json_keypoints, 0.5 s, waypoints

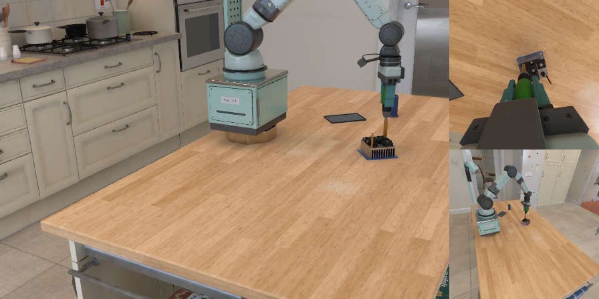R 492 57 173, 0 0 -100, 53 -85 0, 35. Camera 955 -1665 642, -51 79 -34, 85 53 -4
{"arm": {"points": [492.1, 57.2, 293.3, 477.3, 80.5, 173.3, 506.0, 34.0, 173.2]}}

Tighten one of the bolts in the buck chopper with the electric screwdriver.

{"arm": {"points": [492.3, 56.9, 287.1, 480.4, 76.0, 167.1, 503.8, 38.0, 167.1]}}
